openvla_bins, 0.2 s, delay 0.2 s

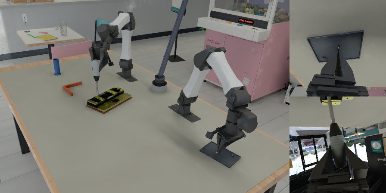R -261 -148 1408, -29 82 -50, 95 17 -27, 37. L 317 229 1107, -4 88 47, -42 -44 79, 2. Camera 723, 3 -89 -45

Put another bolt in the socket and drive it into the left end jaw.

128 129 129 127 129 128 92 117 119 126 127 133 136 0
